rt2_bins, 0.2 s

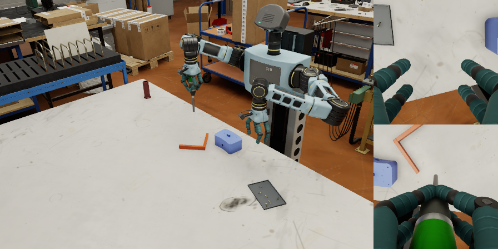R 468 -154 274, -1 -3 -100, 17 -98 3, 0, tips 19 -6 126, 19 6 127, -19 14 130, -19 -16 130. L 433 234 165, 0 0 -100, -34 -94 0, 60, tips 18 38 131, 19 -38 131, -19 -38 131, -19 38 131. Base. Camera 1368 988 929, -52 -69 -51, -78 62 -6

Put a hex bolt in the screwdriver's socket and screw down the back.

0 128 128 128 128 128 128 255 128 128 128 128 128 128 128 128 128 128 128 128 128 128 128 128 128 128 118 128 128 128 128 128 128 128 128 128 128 128 128 132 165 128
